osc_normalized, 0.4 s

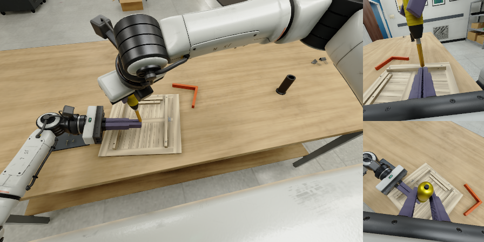R 480 68 220, 52 28 -80, 47 -88 0, 32. L 478 77 77, 0 -96 -27, -100 0 0, 1. Base. Head -12 55. Camera 141 -15 537, 56 -12 -82, -21 -98 0

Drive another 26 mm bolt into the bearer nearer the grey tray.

[-0.008, 0.003, 0.001, -0.002, 0.005, 0.402, 1.00, 0.000, 0.000, 0.000, 0.000, 0.000, 0.000, 0.98, 0.000, 0.000, 0.000, 0.000, 0.000]
